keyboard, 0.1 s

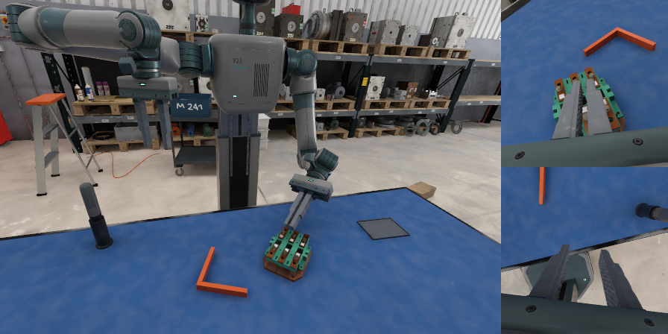R -243 219 578, 1 100 0, -99 1 14, 44. L 137 444 533, -52 50 -69, -76 11 64, 7. Base. Camera 551, 2 44 90, 100 -4 0

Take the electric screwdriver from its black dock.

R> a22 f2 s4 q5 z8 L> d5 r1 s8 i2 e7 x1
